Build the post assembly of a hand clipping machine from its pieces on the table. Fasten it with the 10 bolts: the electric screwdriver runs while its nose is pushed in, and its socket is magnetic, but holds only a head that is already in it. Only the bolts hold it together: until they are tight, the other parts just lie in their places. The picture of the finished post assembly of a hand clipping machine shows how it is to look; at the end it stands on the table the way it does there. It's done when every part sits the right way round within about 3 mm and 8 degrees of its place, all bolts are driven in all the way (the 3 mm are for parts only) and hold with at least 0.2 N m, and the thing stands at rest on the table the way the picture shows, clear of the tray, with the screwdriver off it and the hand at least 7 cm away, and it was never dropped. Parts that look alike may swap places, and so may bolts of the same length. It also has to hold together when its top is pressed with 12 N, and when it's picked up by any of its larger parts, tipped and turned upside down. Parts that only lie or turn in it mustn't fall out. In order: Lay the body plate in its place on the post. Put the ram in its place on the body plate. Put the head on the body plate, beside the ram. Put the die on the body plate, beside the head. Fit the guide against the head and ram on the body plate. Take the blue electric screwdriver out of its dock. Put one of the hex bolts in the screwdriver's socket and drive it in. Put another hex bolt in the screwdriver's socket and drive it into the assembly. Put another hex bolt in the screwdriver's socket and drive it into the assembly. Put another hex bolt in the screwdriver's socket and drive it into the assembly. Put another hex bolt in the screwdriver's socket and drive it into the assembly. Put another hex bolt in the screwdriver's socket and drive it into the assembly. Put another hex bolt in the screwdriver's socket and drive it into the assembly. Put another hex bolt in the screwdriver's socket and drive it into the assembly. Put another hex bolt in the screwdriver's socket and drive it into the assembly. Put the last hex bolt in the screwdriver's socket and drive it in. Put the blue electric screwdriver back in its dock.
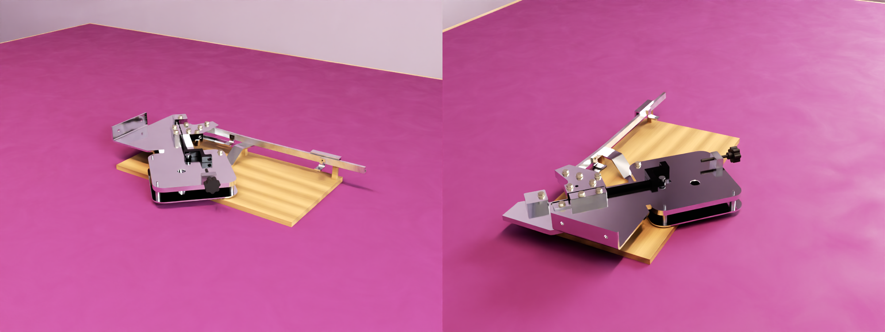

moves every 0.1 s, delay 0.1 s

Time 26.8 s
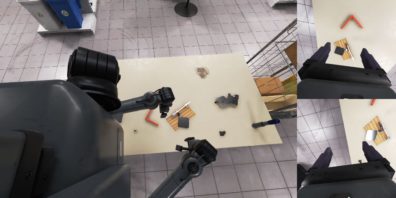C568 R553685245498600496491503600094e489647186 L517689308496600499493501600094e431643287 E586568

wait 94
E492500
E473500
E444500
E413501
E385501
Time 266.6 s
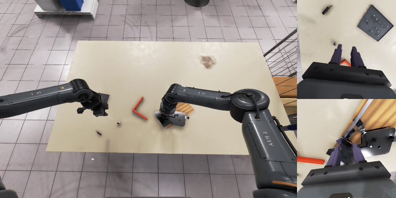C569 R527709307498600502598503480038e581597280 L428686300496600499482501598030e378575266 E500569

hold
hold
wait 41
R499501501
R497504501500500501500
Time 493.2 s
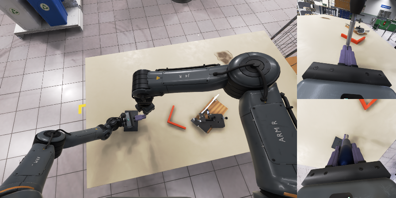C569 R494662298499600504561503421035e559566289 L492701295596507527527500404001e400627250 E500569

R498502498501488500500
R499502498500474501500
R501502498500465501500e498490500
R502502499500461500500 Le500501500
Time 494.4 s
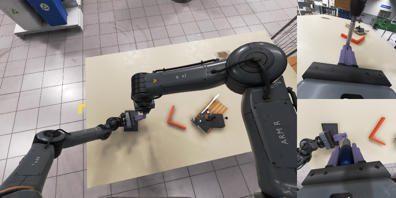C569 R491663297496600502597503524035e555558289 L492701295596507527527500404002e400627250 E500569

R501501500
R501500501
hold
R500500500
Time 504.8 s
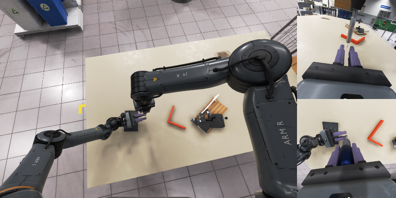C569 R491660298496600501596503528035e556556289 L492701295596506527527500404017e400627249 E500569

R501490497
R501495498
hold
hold
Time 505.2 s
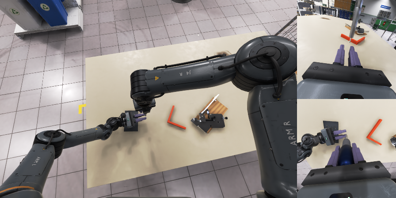C569 R491657297496600501596503528035e557554289 L492701295596506527527500404017e400627249 E500569

R500499500
hold
hold
hold
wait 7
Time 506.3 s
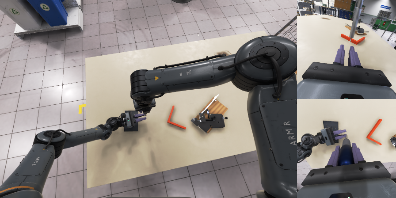C569 R491657296496600501596503528035e557554289 L492701295596506527527500404017e400627249 E500569

hold
R502499500 L498498500
R507500500501501500500 L495494499
R514500500501503500500 L490490498497499500500
R525500499500504500500 L484486497489499502500
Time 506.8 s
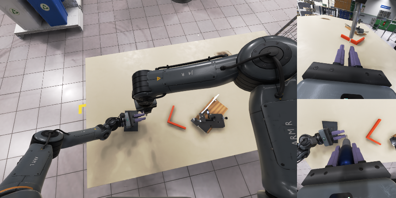C569 R493657296496600502596503527035e558554289 L490700295596507527527499404017e398626250 E500569

R534500499499505500500 L482488497480497504503
R540500501500506500500 L486497498470494505500
R543500501500506500500e538495493 L492505497463492506500
R544502501500506500500 L494506497462489507500
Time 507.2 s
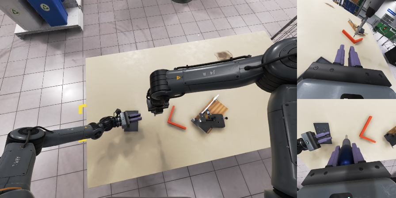C569 R509657296496600502598503519035e572554288 L484696294593523528535467412020e387616251 E500569

R543502501500506500500 L493506497463487508494
R544501499499507499500 L492506496463485508500
R544500498500507499500 L492506496464482508493
R543501499500506500500e537497483 L492506497465480508500e494488504
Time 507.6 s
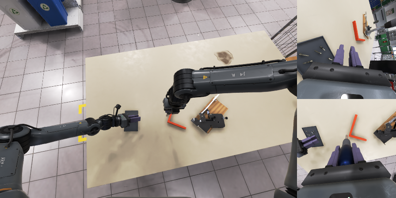C569 R528658296497600502600503509035e589553283 L481699293583549527555432452020e381608252 E500569

R542501499500506500500 L491506497467479508500
R543501499500506500500 L491506497468477509500
R543501498500506500500 L491506497470474510500
R544500498500507500500e537509473 L492506496471473510500
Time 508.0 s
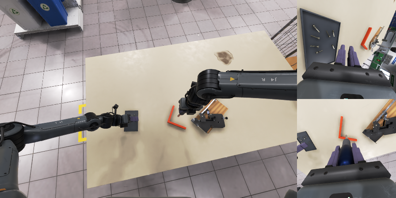C569 R547659296497600503600503499035e606552275 L477702293566571523571431511013e379604253 E500569

R543499499500507500500e537514470 L492505496473471510500
R543500499500506499500 L492504497475470511503
R543501499500506499500 L491505497477469512497
R542500500500506500500 L491504498479467513500e514503514
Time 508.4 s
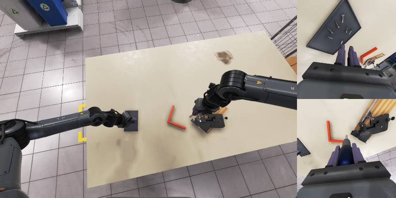C569 R566660295498600503599503490035e621557262 L472705291545588516563457565013e381604255 E500569

R542500500500507500500 L491504498481466513500
R543500499500507500500e522510468 L491504497483465513500
R539502499500506500500 L491504497485464514500
R532510499500505499500 L491504497488465514500
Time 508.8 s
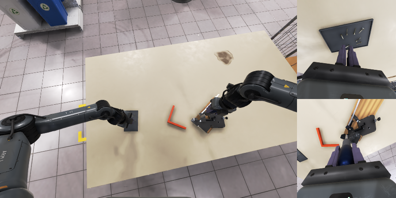C569 R585660295497600503598503479035e632559248 L467706289520598507525488596010e387606260 E500569

R521514501 L492504497491469513500
R510514501500501500500 L494503498494477510500
R503509501 L497501499496486506500
R500503501 L499501499498494503500
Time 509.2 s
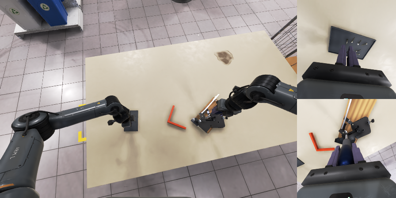C569 R593666295498600503597503476035e635562244 L464707288502600500485500599010e396610264 E500569

hold
L501500500
hold
hold
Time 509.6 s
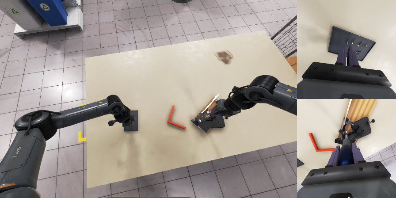C569 R593666296498600503597503476035e634563244 L464707288501600499482501598010e398610265 E500569

hold
hold
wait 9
R499500500
R498500500
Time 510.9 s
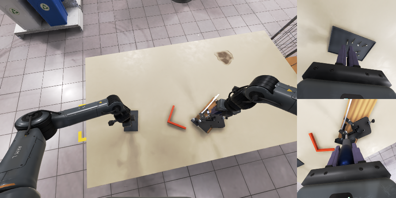C569 R593666296498600503597503476035e634563244 L464707288501600499482501598010e398610265 E500569

hold
R500500500
R500501499
R500501499
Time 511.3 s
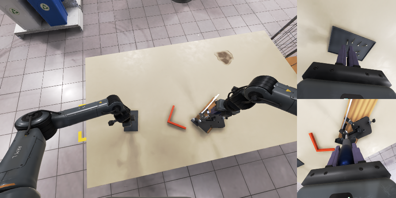C569 R593667295498600503597503476035e634563244 L464707288501600499482501598010e398610265 E500569

R500501500
R500502500
R500502500e501507498
R500501500 Le500497502
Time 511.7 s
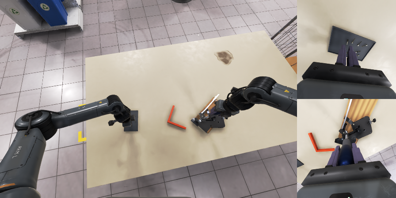C569 R592668295498600503597503476035e634563245 L464707288501600499482501598010e398610265 E500569

Re501503498
hold
hold
hold
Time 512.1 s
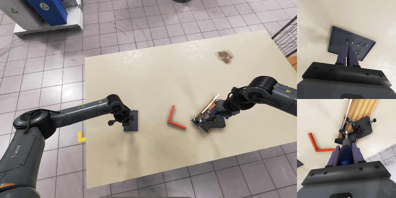C569 R592666295498600503597503476035e634564244 L464706288501600499482501598010e398609266 E500569

hold
hold
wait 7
R500501501
R500502501
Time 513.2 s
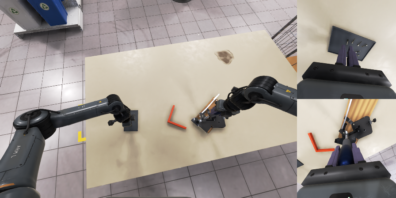C569 R592667295498600503597503476035e634564244 L464706288501600499482501598010e398609266 E500569

R500502500
hold
R500500500
hold
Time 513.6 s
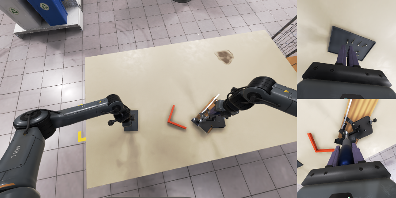C569 R592668295498600503597503476035e634564244 L464706288501600499482501598010e398609266 E500569

hold
hold
Re502509495
R500501500
R500502500
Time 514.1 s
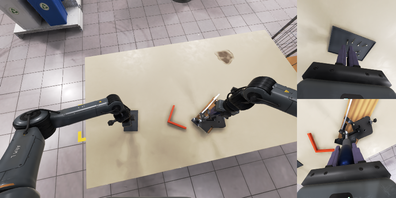C569 R592667295498600503597503476035e634564244 L464705288501600499482501598010e397609266 E500569

hold
R501501501
R501502500
R500503500
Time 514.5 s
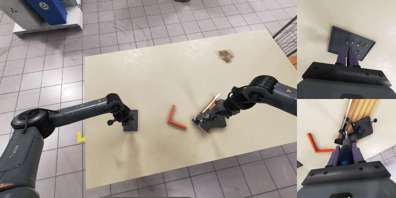C569 R592666295498600503597503476035e634564244 L464703288501600499482501598010e397608266 E500569

hold
R500503500
hold
hold
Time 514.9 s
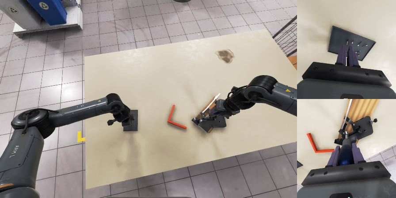C569 R592667295498600503597503476035e634564244 L464704288501600499482501598010e397608266 E500569

hold
R500503499
hold
hold
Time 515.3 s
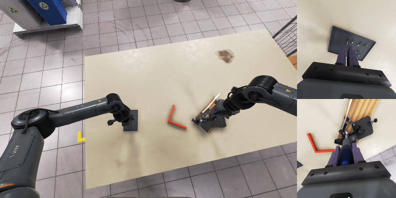C569 R592667295498600503597503476035e634564244 L464703288501600499482501598010e397608266 E500569

R500503500
hold
hold
R500504499
